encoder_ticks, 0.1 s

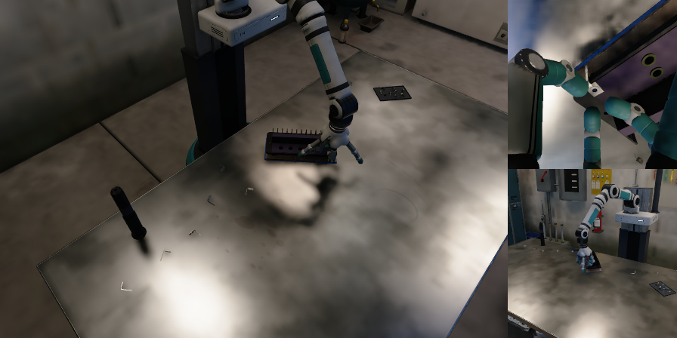R joints 10 67 70 7 50 -142, 676 -89 49, -9 10 -99, -60 78 14, 25, tips 0 -20 130, 110 -36 131, 12 17 130, -12 16 131, -109 -35 133. Torso joints 755. Base. Camera 1099 -891 973, -47 45 -76, 70 71 -1
2165,2807,2840,2123,2614,428,25,0,-20,130,110,-36,131,12,17,130,-12,16,131,-109,-35,133,755,0,0,2048

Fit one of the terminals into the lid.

2166,2817,2842,2124,2599,442,19,0,-20,131,109,-35,132,12,16,131,-12,16,131,-108,-35,133,755,0,0,2048
